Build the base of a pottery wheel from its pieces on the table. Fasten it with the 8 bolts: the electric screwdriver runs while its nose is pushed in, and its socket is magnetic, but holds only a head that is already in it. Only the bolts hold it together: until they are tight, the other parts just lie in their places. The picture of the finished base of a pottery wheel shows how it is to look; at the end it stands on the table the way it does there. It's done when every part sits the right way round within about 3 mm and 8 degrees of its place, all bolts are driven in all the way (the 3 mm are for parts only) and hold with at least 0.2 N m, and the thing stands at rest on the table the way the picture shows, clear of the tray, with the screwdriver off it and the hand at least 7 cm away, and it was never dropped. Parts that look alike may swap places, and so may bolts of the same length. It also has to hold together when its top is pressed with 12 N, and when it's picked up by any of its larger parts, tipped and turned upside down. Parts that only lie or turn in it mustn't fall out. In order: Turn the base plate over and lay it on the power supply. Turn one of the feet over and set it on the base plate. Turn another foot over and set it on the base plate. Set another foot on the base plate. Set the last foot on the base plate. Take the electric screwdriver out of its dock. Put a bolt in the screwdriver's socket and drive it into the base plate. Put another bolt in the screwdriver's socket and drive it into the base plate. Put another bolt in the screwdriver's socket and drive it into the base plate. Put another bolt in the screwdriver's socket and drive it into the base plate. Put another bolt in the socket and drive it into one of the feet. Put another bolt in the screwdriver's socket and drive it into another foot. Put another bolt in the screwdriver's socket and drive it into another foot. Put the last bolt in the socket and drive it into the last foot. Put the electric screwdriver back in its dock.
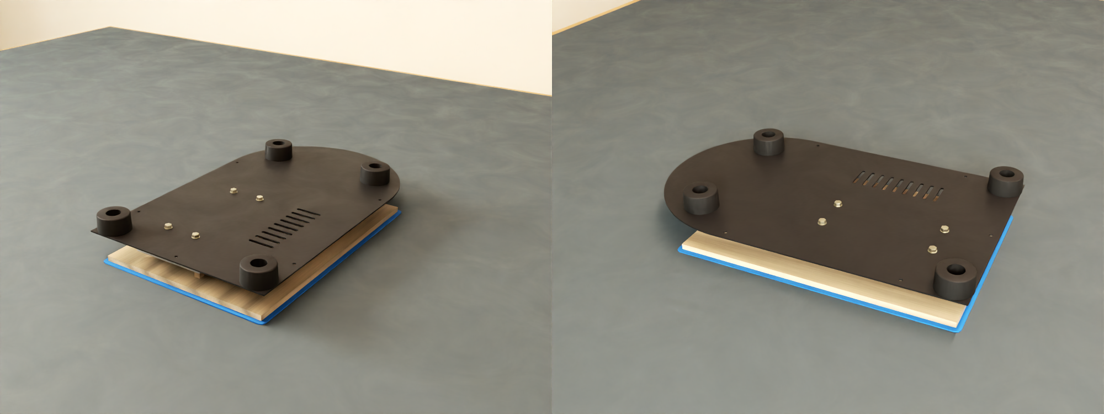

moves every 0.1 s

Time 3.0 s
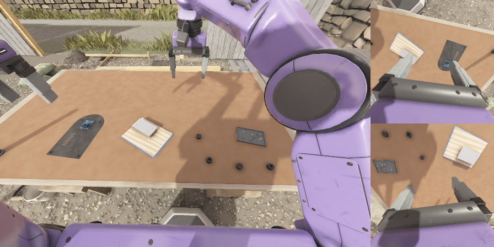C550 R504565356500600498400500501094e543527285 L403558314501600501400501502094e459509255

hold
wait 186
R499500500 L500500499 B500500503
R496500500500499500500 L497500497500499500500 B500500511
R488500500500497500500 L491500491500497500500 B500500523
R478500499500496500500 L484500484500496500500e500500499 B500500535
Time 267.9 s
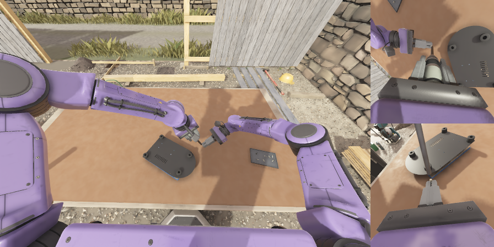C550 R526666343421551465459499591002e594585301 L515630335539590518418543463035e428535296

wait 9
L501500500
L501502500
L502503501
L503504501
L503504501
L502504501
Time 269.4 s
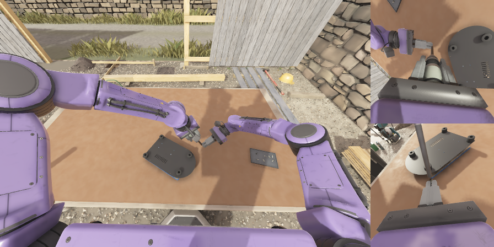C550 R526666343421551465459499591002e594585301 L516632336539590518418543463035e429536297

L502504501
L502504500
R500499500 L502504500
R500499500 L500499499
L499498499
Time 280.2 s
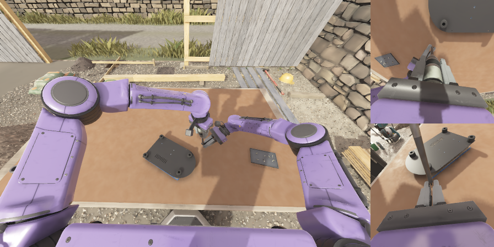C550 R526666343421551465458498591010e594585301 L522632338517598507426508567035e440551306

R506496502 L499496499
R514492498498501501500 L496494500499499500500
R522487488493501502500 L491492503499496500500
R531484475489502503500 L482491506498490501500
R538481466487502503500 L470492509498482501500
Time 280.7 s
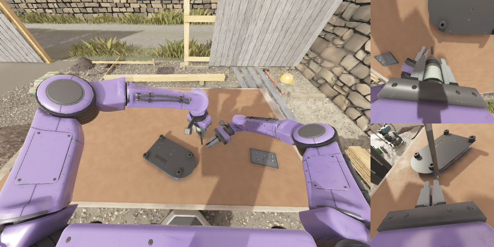C550 R533663340420548463460503591010e598583298 L520630338517598506424509564035e438549305

R544479462487501502500 L458493512497476502500e476488493
R548479462489500499500 L448496514496472502500
R550480464490499496500 L443498515496470502500
R552481466491498494500 L442500516496470503500e472491491
R555483467492498491500 L442502516495470503500
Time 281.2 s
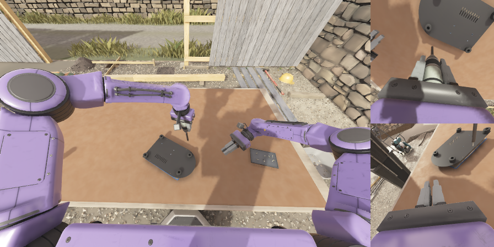C550 R552654325421543457461518590010e613574288 L501629344512599507405509530035e427545301

R557484467494497488500e527479468 L442505515495470503500
R560487470495497485500 L441507513495470503500
R562489473497497481500 L440509510496470504500
R564494479499497476500 L443510507496471505500
R564503486501498471500e511478477 L449514503496473505500e484498495
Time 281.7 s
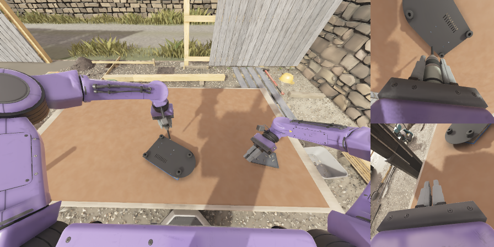C550 R577649314433557453465531588010e623564275 L477631350505600503401505487035e418542298

R560512494504499468500 L461515501497478504500
R554518501506500467500 L476516501498486502500
R546522508509501467500 L489513501
R540524512512502467500e496485499
R534527516514503468500 L499502500
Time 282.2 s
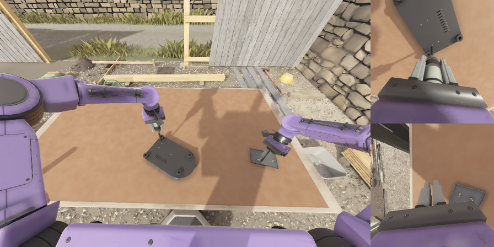C550 R598657314465584460481536591010e624558270 L467638351501600501406501467035e415544297

R529529519516505469500
R524531522518506470500e487488513
R520531525521506472500
R517530527521506474500
R515529525520505476500
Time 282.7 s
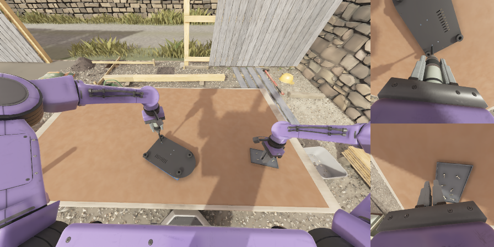C550 R609670323501599484501516599010e618553276 L467638351501600501406501467035e414544297

R511527521517504481500
R505523513511502488500e476501526
R502516507506501494500
R501509502
hold
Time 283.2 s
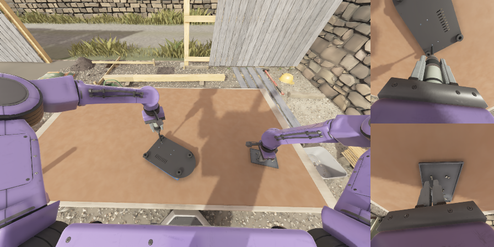C550 R612679328518598498506501600010e610553286 L467638351501600501406501467035e415544297

hold
hold
R499500500
hold
hold
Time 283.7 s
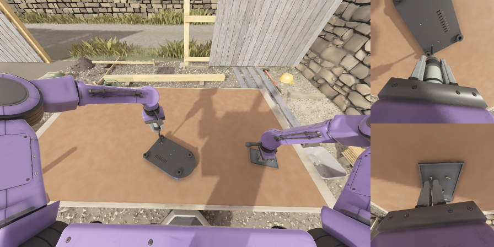C550 R612679328518598498506501600010e609553286 L467638351501600501406501467035e415544298

hold
hold
hold
hold
hold
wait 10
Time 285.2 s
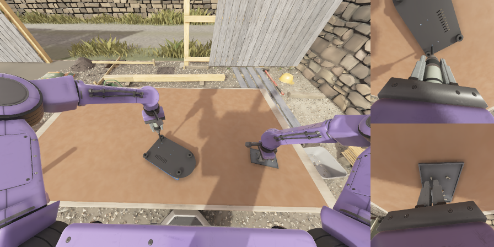C550 R611679328518598498506501600010e609553286 L467638351501600501406501467035e414544298

hold
hold
hold
hold
hold
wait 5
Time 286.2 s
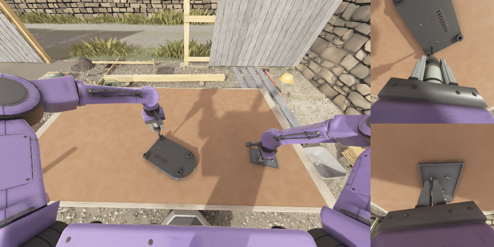C550 R611679328518598498506501600010e609553286 L467638351501600501406501467035e414544298

hold
hold
hold
hold
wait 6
R501501500501501500500
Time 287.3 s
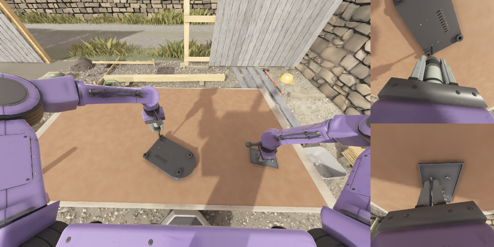C550 R611679328518598498506501600010e609553286 L467638351501600501406501467035e414544298

R501503500501502500500
R500504500501503500500
R500505500
R500505500
R500505500
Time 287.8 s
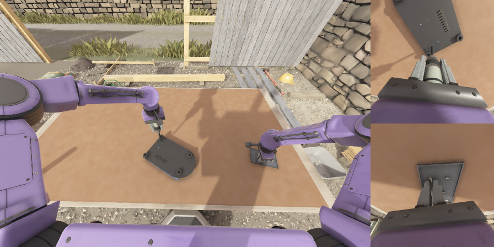C550 R612681328518598499509500600010e609554287 L467638351501600501406501467035e414544298

R500504500
R500503500
hold
hold
R500501499500500500490
hold
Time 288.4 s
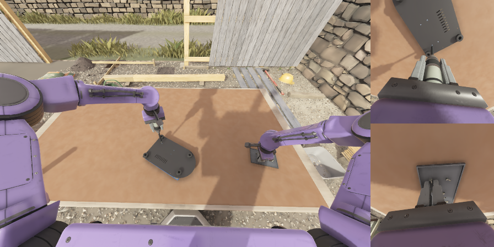C550 R612682329518598499509500600009e608555288 L467638352501600501406501467035e415545298

hold
hold
hold
hold
hold
hold
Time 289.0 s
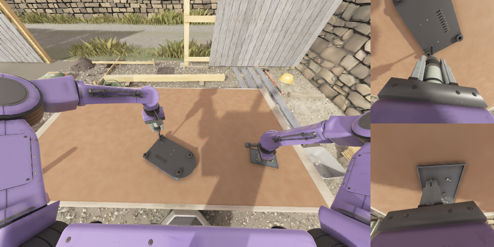C550 R612682329518598499509500600002e608555288 L467638352501600501406501467035e415544298

hold
hold
hold
hold
hold
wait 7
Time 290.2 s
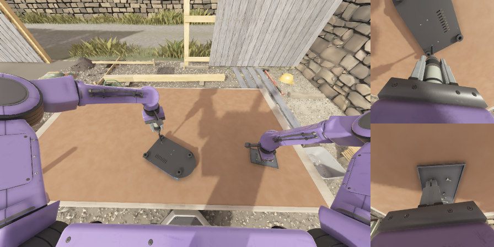C550 R612682329518598499509500600002e608555288 L467638352501600501406501467035e415544298

hold
hold
hold
hold
hold
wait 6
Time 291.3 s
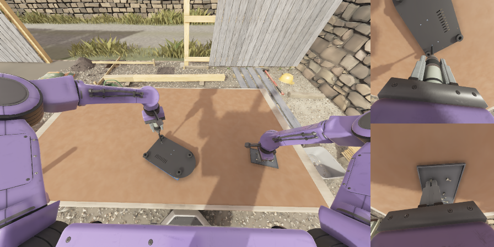C550 R612682329518598499509500600002e608555288 L467638352501600501406501467035e415544298

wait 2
L501500499
L502501499
L502503498
L502504498
L501504498
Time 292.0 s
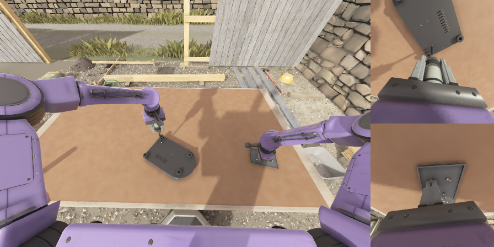C550 R612682329518598499509500600002e608555288 L468639351501600501406501467035e415545298

L501504499
L501503499
L501503500
L501502500
R500500500 L500499500
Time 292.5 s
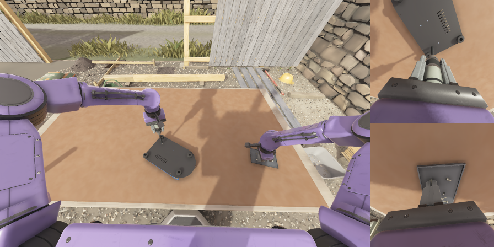C550 R612682329518598499509500600002e608555288 L468641351501600501406501467035e415545298

hold
L500499500
hold
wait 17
L500498500
L499498499
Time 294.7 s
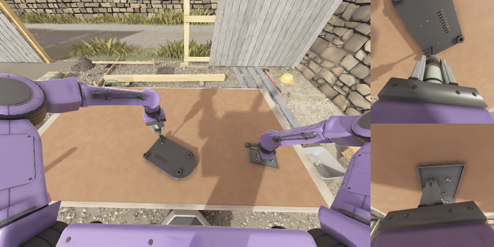C550 R612682329518598499509500600002e608555288 L468641351501600501406501467035e415545298

hold
L499500499
L500501500
L500503500
L500504500
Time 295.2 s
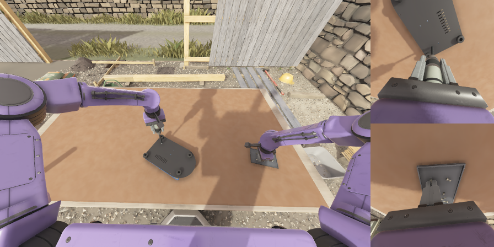C550 R612682329518598499509500600002e608555288 L467641351501600501406501467035e415545298

L500504500
L500505500
L500505500
L500504500
L500499500
